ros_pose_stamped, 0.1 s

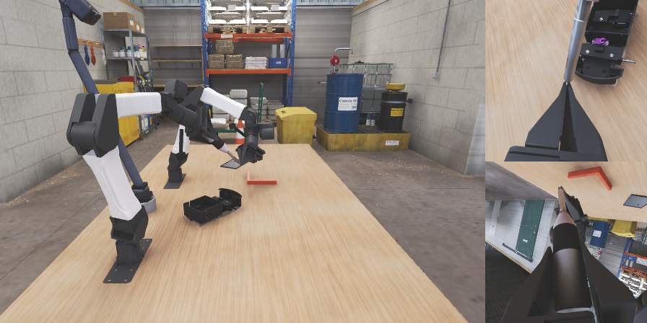R 264 13 258, 65 61 -45, -76 52 -40, 36. L 368 82 155, -8 -78 -62, -74 47 -49, 2. Camera 368 -1014 498, 0 96 -30, 100 -1 -1
right_pose: {position: {x: 0.2642, y: 0.0128, z: 0.2579}, orientation: {x: -0.487, y: 0.699, z: 0.073, w: 0.519}}
right_gripper: {position: 0.0360}
left_pose: {position: {x: 0.3675, y: 0.0824, z: 0.1547}, orientation: {x: 0.348, y: -0.830, z: 0.381, w: 0.211}}
left_gripper: {position: 0.0017}

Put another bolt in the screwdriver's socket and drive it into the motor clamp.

right_pose: {position: {x: 0.2647, y: 0.0126, z: 0.2584}, orientation: {x: -0.435, y: 0.728, z: 0.092, w: 0.521}}
right_gripper: {position: 0.0260}
left_pose: {position: {x: 0.3675, y: 0.0824, z: 0.1547}, orientation: {x: 0.348, y: -0.830, z: 0.382, w: 0.212}}
left_gripper: {position: 0.0000}
